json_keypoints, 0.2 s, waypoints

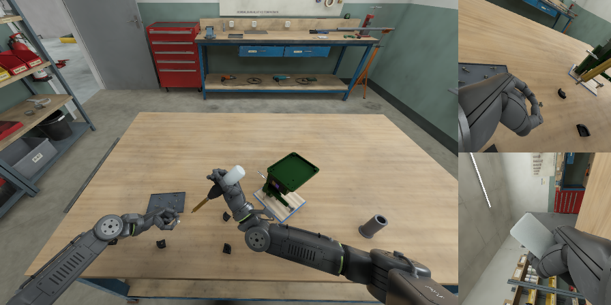R 447 42 292, 9 74 67, 99 -1 -13, 0, tips 15 44 98, 17 46 104, 4 37 100, -10 44 103, -24 65 92. L 407 175 78, -20 -86 -47, -96 7 27, 0, tips 15 -35 89, 16 -46 92, 6 -37 54, -8 -36 48, -18 -35 44. Base. Camera 135 1 676, 72 0 -69, 0 -100 0
{"right": {"points": [436.0, -47.2, 212.0, 437.2, 41.7, 293.2, 457.0, 41.6, 290.6], "thumb": [15.2, 43.8, 97.6], "index": [17.4, 46.4, 104.4], "middle": [4.2, 37.4, 100.1], "ring": [-10.3, 43.6, 103.3], "little": [-23.8, 65.2, 92.2]}, "left": {"points": [430.9, 278.7, 134.5, 397.9, 176.2, 80.8, 417.1, 174.8, 75.3], "thumb": [14.8, -34.7, 89.1], "index": [16.4, -45.6, 91.5], "middle": [5.6, -37.5, 53.5], "ring": [-8.5, -35.9, 48.1], "little": [-18.4, -34.6, 43.5]}, "base": [0.0, 0.0, 0.000]}

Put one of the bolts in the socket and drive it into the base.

{"right": {"points": [437.7, -9.9, 180.0, 409.5, 74.2, 261.4, 429.3, 77.0, 262.9], "thumb": [23.4, 71.2, 75.0], "index": [16.4, 18.3, 87.3], "middle": [4.2, 37.0, 99.4], "ring": [-10.3, 42.8, 103.6], "little": [-23.6, 65.8, 92.3]}, "left": {"points": [430.8, 278.2, 136.0, 397.9, 175.8, 82.0, 417.1, 174.4, 76.6], "thumb": [15.8, -37.3, 88.0], "index": [16.4, -41.6, 89.5], "middle": [5.6, -36.3, 53.6], "ring": [-8.5, -35.8, 47.2], "little": [-18.2, -34.6, 43.6]}, "base": [0.0, 0.8, 0.000]}
